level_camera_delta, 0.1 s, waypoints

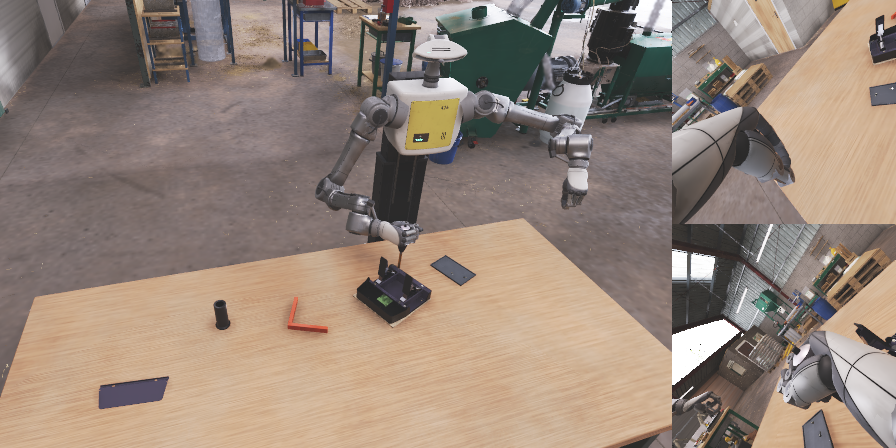R 338 912 1255, 96 -1 27, 27 -3 -96, 0, tips 22 62 116, 21 39 76, 6 38 75, -10 34 69. L 882 874 1363, 0 100 0, 16 0 99, 0, tips 19 -46 122, 20 -56 123, 7 -48 70, -11 -45 63. Base. Camera 1892, 2 58 81, 100 -4 0

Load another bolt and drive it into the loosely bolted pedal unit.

R498496498500500499500t501507496i501508485m501508488r500511490 L500500500499500499501t500498499i500502498m500500500r500499499 B500500500
